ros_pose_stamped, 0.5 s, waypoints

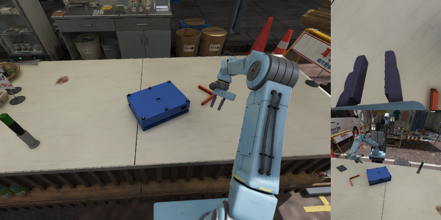R 567 -88 135, -48 36 -80, 61 79 -1, 26. Base. Camera 20 180 681, 69 -4 -72, -6 -100 0
pose: {position: {x: 0.5670, y: -0.0877, z: 0.1345}, orientation: {x: -0.310, y: -0.896, z: -0.098, w: 0.302}}
gripper: {position: 0.0262}
base: {forward: 0.0000, left: 0.0000, turn_left: 0.000}

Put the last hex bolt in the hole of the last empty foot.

pose: {position: {x: 0.5720, y: -0.2810, z: 0.0960}, orientation: {x: -0.318, y: -0.931, z: -0.054, w: 0.174}}
base: {forward: 0.0000, left: 0.0001, turn_left: 0.000}
